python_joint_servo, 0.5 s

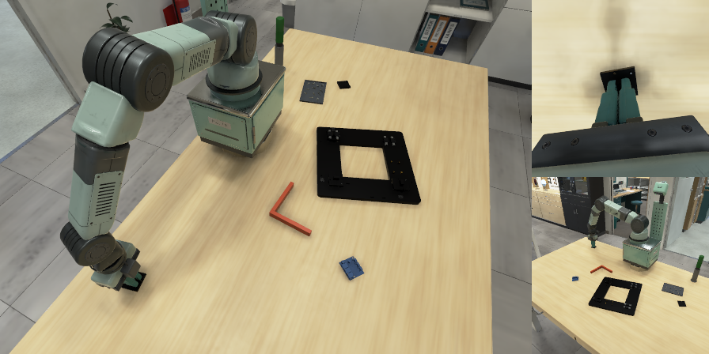R joints 83 66 -14 83 23 34 -119, -15 -581 21, 0 0 -100, -19 98 0, 7. Camera 394 -654 743, -26 55 -79, 91 42 -1
arm.servo_j([1.447, 1.156, -0.239, 1.445, 0.407, 0.588, -2.080])
arm.gripper.move(0.007)

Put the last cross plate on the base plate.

arm.servo_j([1.358, 1.020, -0.248, 1.604, 0.396, 0.572, -2.028])
arm.gripper.move(0.000)
